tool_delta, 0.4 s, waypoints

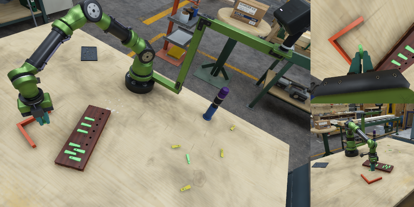R -331 630 399, 0 100 -1, 88 1 48, 11. Camera 1460, 13 74 65, 98 -18 0

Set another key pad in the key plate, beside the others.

R429562504499499448489
